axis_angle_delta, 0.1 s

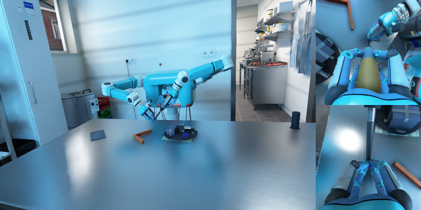R 427 -30 61, 0 66 -75, 75 -50 -44, 0, tips 0 -4 123, 5 0 123, 0 6 124, -7 0 124. L 425 76 180, 2 -62 -79, 6 -79 62, 27, tips 0 22 122, 19 0 122, 0 -18 122, -19 0 122. Base. Camera 1597 447 483, -91 -33 -24, -32 94 -9

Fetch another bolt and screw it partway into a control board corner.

right position: 0.0 0.0 0.1; rotation: 0.94 -0.33 0.13 0.1; thumb: 0.0 1.3 -0.8; index: -1.9 0.0 -1.3; middle: 0.0 -2.1 -1.4; ring: 2.1 0.0 -1.4
left position: 0.0 -0.1 0.0; rotation: 0.01 0.60 0.80 12.3; gripper: 1.2; thumb: 0.1 -2.6 -1.6; index: -4.2 -0.7 -3.9; middle: 0.1 4.1 -3.7; ring: 4.0 -0.9 -3.3
base: 0.0 0.0 0.0
